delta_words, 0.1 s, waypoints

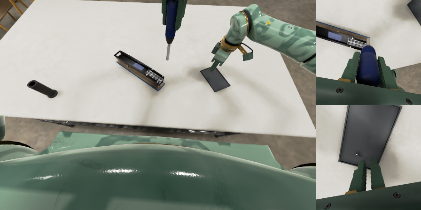R 283 432 374, 0 100 0, -60 0 -80, 10. L 42 202 345, 0 100 0, 83 0 -56, 32. Base. Camera 490, 0 93 36, 100 0 0

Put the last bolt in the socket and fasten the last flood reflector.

R right 3 up 1 away 7 ccw 15 open 1 L left 1 up 1 cw 1 close 32 B500499500
